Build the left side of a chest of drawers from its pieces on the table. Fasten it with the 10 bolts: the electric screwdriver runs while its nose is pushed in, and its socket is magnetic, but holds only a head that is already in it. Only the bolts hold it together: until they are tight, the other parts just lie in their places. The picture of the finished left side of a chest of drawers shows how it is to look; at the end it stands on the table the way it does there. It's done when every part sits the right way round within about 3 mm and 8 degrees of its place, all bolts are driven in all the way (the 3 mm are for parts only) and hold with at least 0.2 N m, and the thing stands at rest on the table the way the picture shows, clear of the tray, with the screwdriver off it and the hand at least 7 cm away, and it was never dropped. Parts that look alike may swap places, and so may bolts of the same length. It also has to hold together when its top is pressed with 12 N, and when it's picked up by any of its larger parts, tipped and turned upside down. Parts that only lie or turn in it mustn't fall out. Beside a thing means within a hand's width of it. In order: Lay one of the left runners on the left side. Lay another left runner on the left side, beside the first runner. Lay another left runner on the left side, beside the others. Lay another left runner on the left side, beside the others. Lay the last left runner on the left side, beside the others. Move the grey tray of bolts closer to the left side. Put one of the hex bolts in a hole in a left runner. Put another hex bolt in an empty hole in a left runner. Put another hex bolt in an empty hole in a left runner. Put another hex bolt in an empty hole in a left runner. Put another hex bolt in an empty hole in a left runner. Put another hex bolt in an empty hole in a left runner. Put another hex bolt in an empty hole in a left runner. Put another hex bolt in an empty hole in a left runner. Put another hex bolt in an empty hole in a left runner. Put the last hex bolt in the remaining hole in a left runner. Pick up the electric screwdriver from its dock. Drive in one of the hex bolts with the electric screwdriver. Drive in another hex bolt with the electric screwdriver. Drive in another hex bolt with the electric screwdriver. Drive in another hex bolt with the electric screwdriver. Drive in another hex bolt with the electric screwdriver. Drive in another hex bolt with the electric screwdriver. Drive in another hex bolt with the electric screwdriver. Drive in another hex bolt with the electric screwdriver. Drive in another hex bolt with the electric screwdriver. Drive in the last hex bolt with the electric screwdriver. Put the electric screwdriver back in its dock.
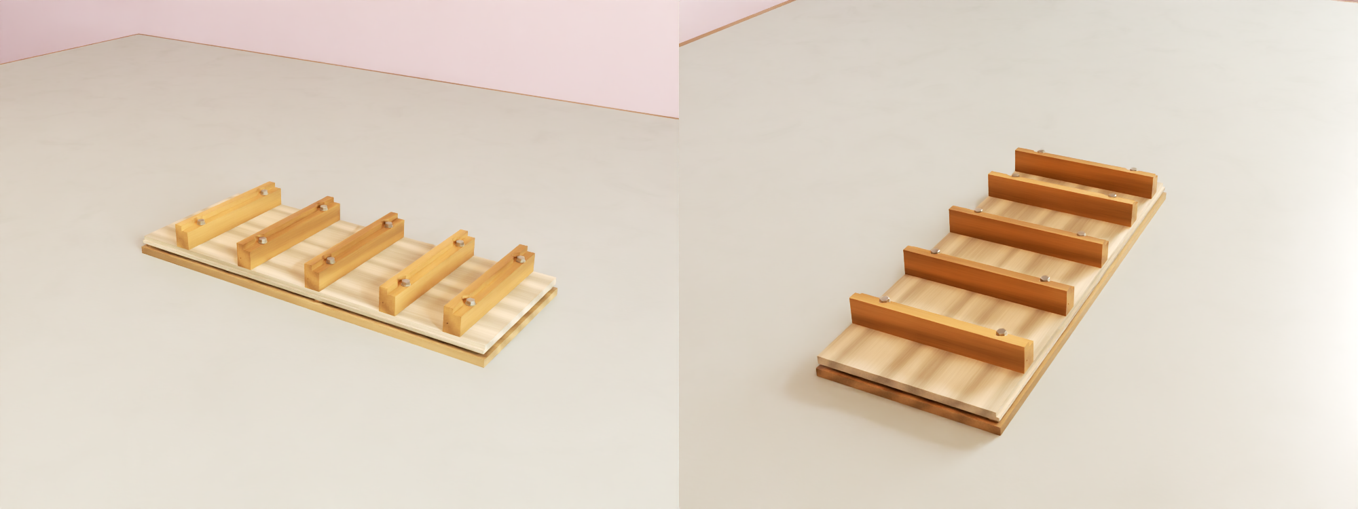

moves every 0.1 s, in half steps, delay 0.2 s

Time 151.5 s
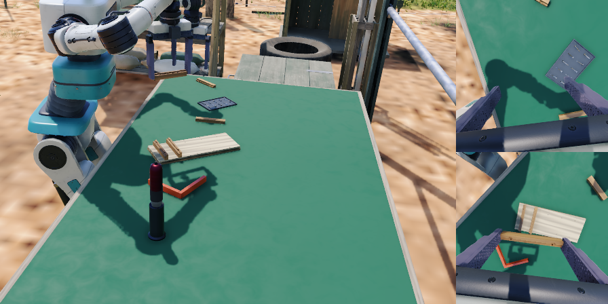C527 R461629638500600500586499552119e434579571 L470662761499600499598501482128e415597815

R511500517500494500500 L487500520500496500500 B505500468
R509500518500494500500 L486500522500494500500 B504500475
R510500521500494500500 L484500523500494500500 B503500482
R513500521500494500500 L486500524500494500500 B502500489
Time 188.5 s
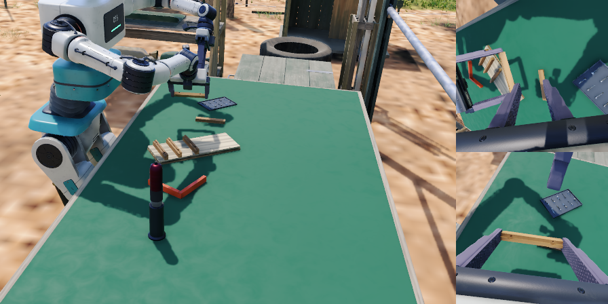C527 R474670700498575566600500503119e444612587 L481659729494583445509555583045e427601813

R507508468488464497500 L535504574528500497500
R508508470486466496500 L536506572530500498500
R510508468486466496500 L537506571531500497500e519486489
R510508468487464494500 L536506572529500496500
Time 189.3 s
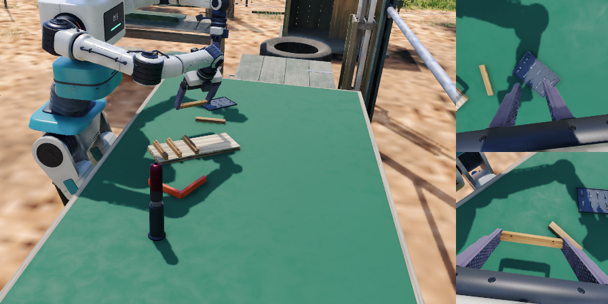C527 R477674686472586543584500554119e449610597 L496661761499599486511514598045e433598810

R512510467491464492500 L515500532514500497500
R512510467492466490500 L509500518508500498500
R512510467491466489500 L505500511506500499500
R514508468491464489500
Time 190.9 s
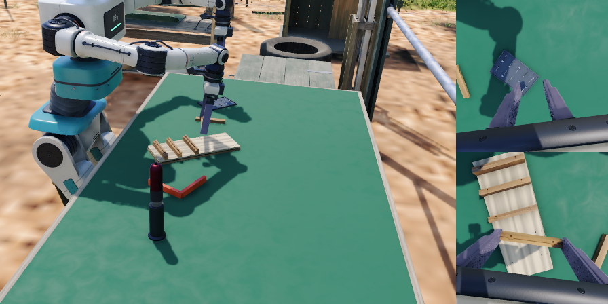C527 R490682658486599499490500599119e452604602 L500661771501600499512501599045e435597808

R513522480502470489500
R509524487503474492500
R504524493503480492500
R503526495502484494500
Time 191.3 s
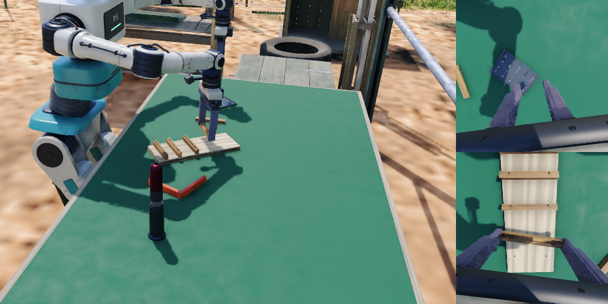C527 R492686653496600499466500594119e450604596 L500661771501600499512501599045e435597808

R502524497502488497500
R500516500502492497500
R500508500
hold
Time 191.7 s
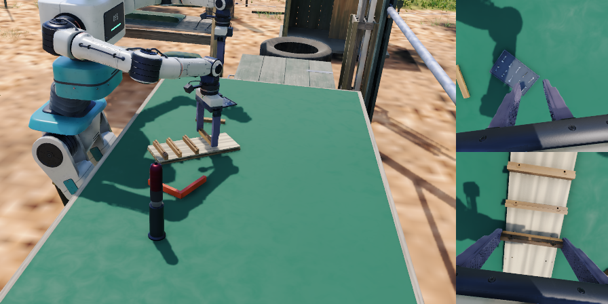C527 R493691652499600500455500589119e449607594 L500661771500600499512501599045e435597808

hold
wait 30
R499504502
R501508503499498502500
R501510503
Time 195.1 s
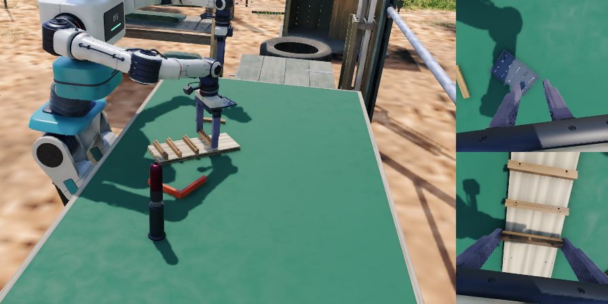C527 R493692653500600500455500589119e448607594 L500661771501600499512501599045e435597808

R499510502
R500508500
R500506500
R499504502
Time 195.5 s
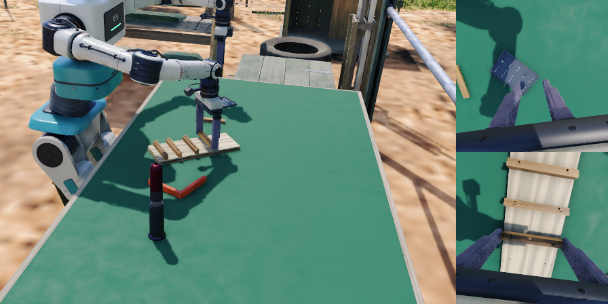C527 R493694653499600500454500589119e449608595 L500661771500600499512501599045e435597808

R500504500
R500506500
R500506500
R500506500
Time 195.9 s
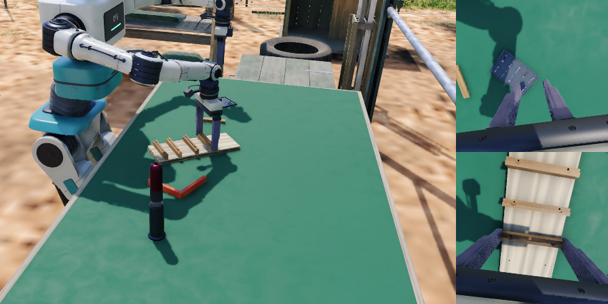C527 R493695653499600500454500589119e449609595 L500661771501600499512501599045e435597808

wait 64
R500504500500500500514
hold
hold
hold
R500504500
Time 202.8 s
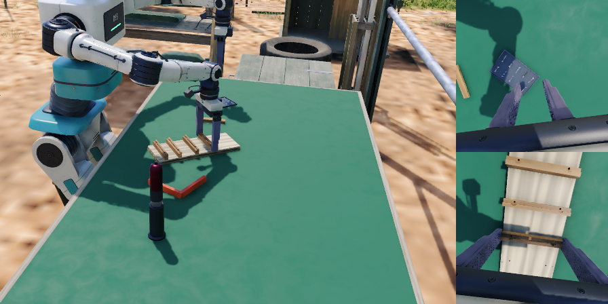C527 R493695653500600500454500589119e449609595 L500661771501600499512501599045e435597808

hold
hold
R500492500 L500502493
R500482500 L498504482
R498464499500502500500 L496508466
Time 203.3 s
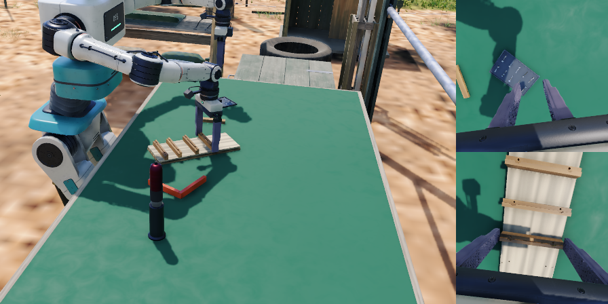C527 R493696653499600500454500589128e449609595 L500661771501600499512501599045e435597808

R493450496500504500500 L497512450
R486442478500510500500 L495518432
R476442457502516501500 L491522420500498500500
R464448439502524501500 L488524410
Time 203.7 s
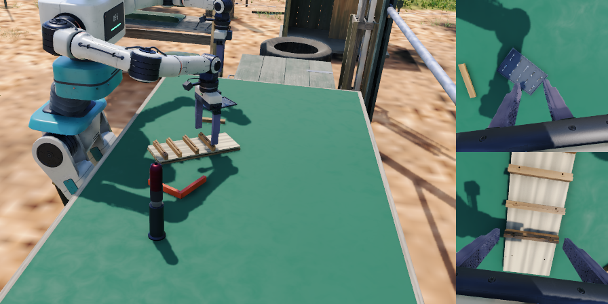C527 R492687652500600500456500590128e448606593 L500663762501600499512501599045e438598806

R454458426499530502500 L487524405e540504462
R451468422499534502500 L488524403
R451474419499534502500 L489524401498498499500
R451476419499534502500 L491526402
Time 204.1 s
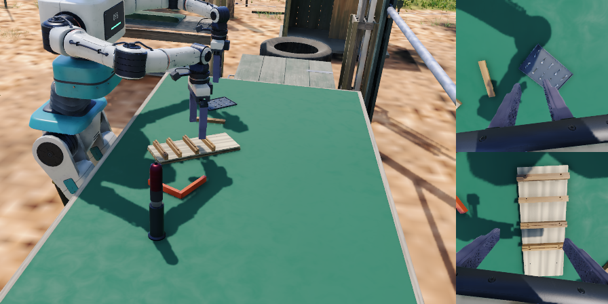C527 R484675638500600500475500597128e441599579 L497668742501600500511500599045e447599799

R452472420502534501500 L491526405e542510441
R450474421502534501500 L489530416
R450474421499534502500 L488532425500498500500
R452474424499532502500 L491538441
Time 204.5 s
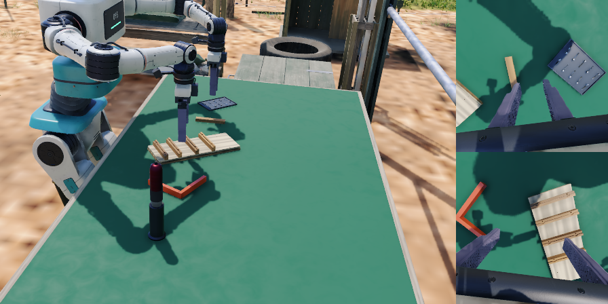C527 R473670620501600501501499600128e426596563 L495675720501600500510500600045e456602786

R459476429499530502500 L496542459
R465478438499526502500 L498542477
R471484447499522502500 L499538490
R474488456499516502500 L501526498
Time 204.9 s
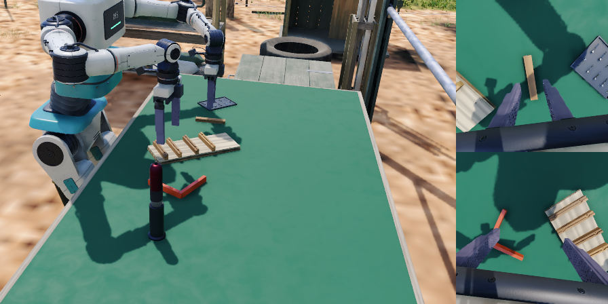C527 R463664603501600501526499597128e408595553 L493683709500600500509500600045e462607776

R480490465499512502500 L502516501
R487494477499508502500 L502508501
R492496487500506500500
R496498495
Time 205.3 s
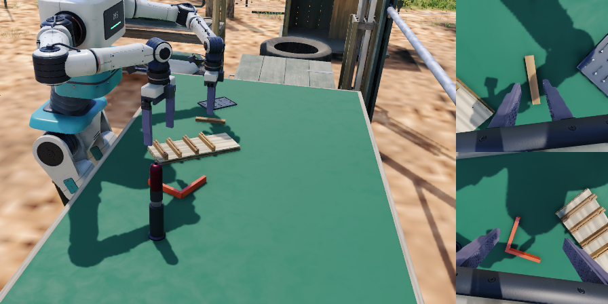C527 R458661594500600501537499593128e397595549 L493689708500600500509500600045e462610775

hold
hold
hold
hold
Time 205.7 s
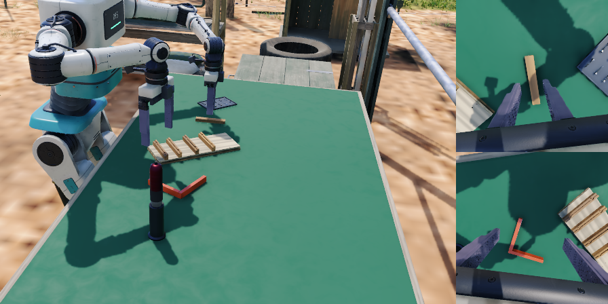C527 R457661593501600501539499592128e395595549 L494689708501600500509500600045e462610775

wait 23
L500500500500500500494
L500504500
L502510501
L502522501499500502504
L501536503
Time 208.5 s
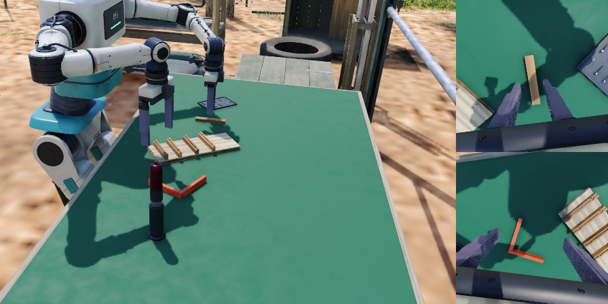C527 R457661593500600501539499592128e395595549 L494689708501600500509500600044e462610775

R502500504501502503500 L501540503498500499500
R507500512 L500534500
R511500527503506507500 L502524501
R519502544505512511500 L502516501500500500475
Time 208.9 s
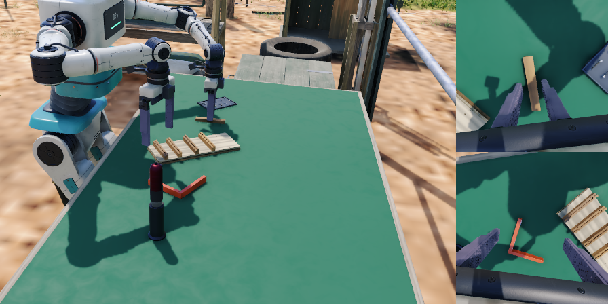C527 R458661594499600501539499592128e396595549 L494697709500600499509501600039e461613774

R525502563507516514500
R530502581511518519500
R534500593513520521500
R537500599514522522500e585502552
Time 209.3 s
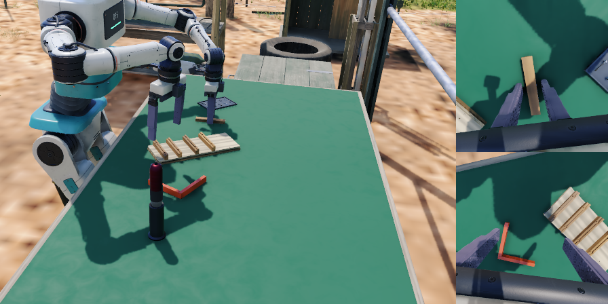C527 R462661605490599506548500588128e408594553 L494700709500600499509501600039e461615774

R537502602515524520500
R539502600517524518500 L500502500500500500492
R538502598518522519500 L500500500500500500492
R540500599519522518500
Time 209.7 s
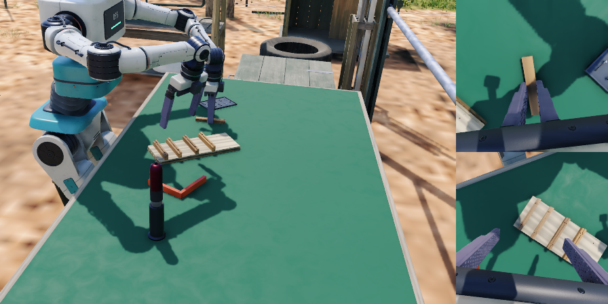C527 R470662627476595519563500578128e427595564 L494700709500600499509501600019e461615774

R541498600519522518500 L500496500
R544500599520524516500e544518561 L500486500501502498500
R544500597520524513500 L500468500503508499500
R540502592518522512500 L500450500504512501500
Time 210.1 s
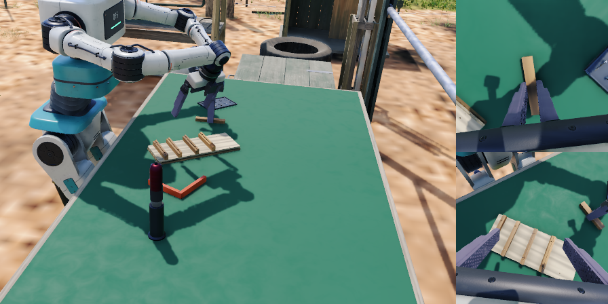C527 R479662649466587537575501566128e440600578 L494699709501600499509501600019e461615774

R536502582518518509500 L497442501507520500500
R533498570516516508500 L498440499508528498500
R525498556513514506500 L499450497509532497500
R519500544511512505500 L499466494511534498500
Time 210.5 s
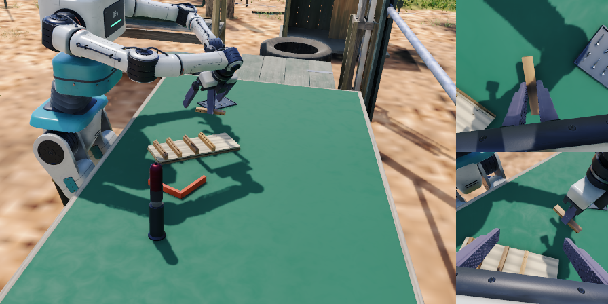C527 R488662669465577554584500554128e447605591 L494688709502600503521497598019e462609774

R515500532508508503500 L499480494511536498500
R509500523506504502500 L500488493511536495500
R504498512 L498492492509536494500
R502498504501502498500 L498492492509536494500
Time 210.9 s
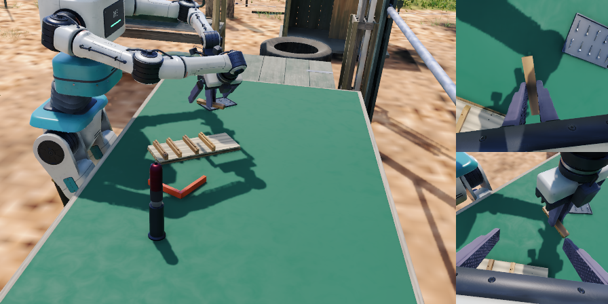C527 R492662678466571561588500548128e449608598 L494681708506599510546489588019e464605771

L499494490509534494500
R500500500 L499494490507534493500
L499494490508536491500e504486493
L499494490508536491500
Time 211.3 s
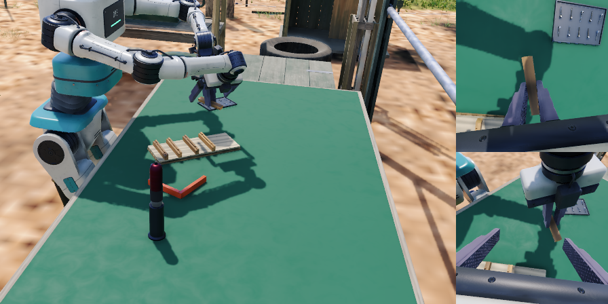C527 R492661679467571563588500547128e449609598 L494679706514598514568481571019e465603768

L499494490506534492500
L501492488504534491500
L498494489504536491500
L498494489504536491500
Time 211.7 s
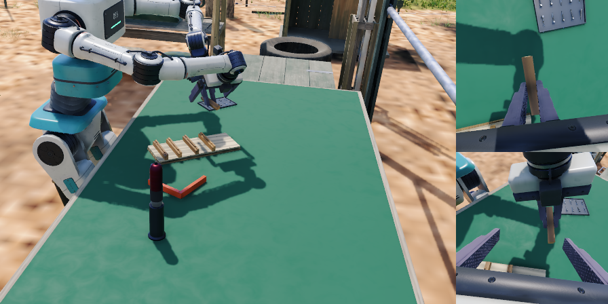C527 R492661679467571563588499547128e449609598 L494678704525596513583472549019e466601767

L501494488504534491500
L502492487504534491500
L499492487502536489500e498486511
Re503494499 L499494487501536488500
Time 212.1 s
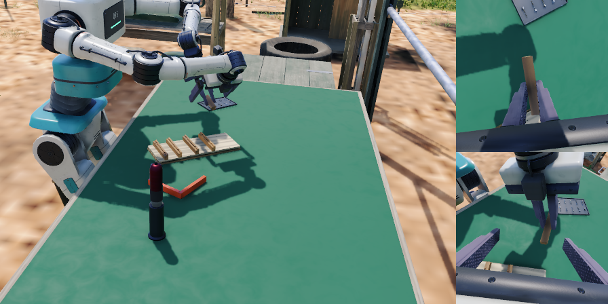C527 R492661679467571563588500547128e449609598 L494677701535593508590464524019e466599768

L499494487501534488500
L497492486499534490500
L497494483499536490500
L497494483498536489500
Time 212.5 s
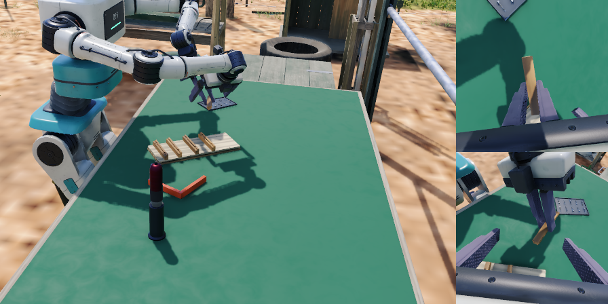C527 R492661679467571563588499547128e450608598 L493675698544590498590456499019e465597771

L497494483498536489500
L497492483497536491500
L497490483495536489500
L496492485495534489500
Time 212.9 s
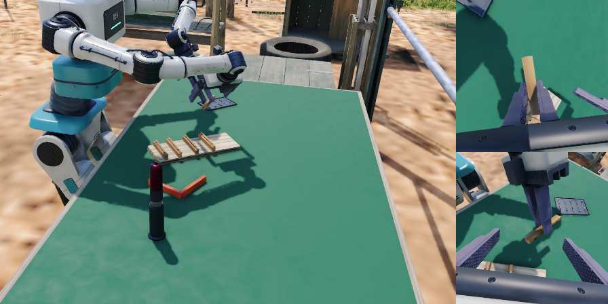C527 R492661679467571563588500547128e450609598 L493674694549586484582449475019e463596776

L496494485494534491500
L494492484494536491500
L494490484494536491500
L494492484493536493500e480490530
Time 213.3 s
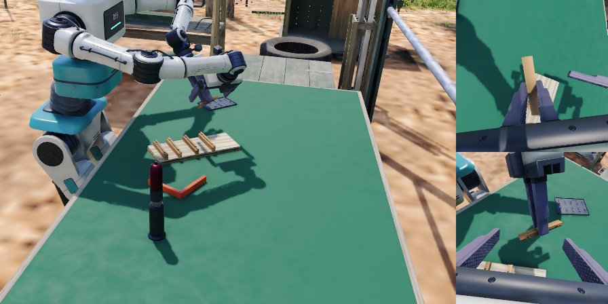C527 R492661679467571563588500547128e450609598 L492672691549581468568442456019e459596783

L492492483493534493500
L493494486492532494500
L493496488492530494500
L493494488493526496500
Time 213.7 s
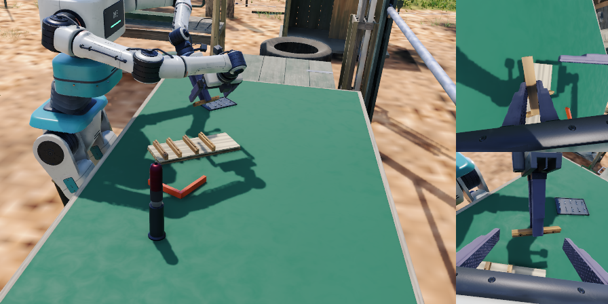C527 R492661679467571563588499547128e449608598 L490670687542576451551436443019e455595790

L494494491495518497500
L497496493497514498500
L498496496497510498500
L499498497497508498500
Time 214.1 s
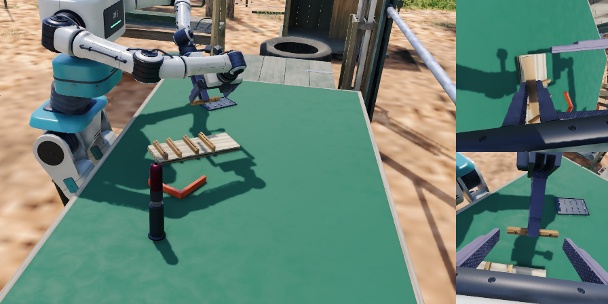C527 R492662679467571563588500547128e449608598 L489669685535573441538431438019e452593793

L498500499498506499500
hold
hold
hold
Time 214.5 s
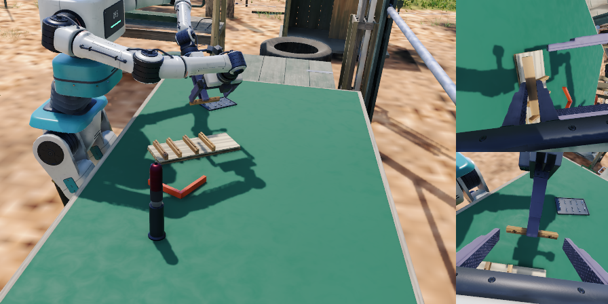C527 R492661679467571563588500547128e449608598 L489668684533571438534430437019e451592794

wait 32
R498504503
R494510508
R492518516499500502500
R487524523
R487524523
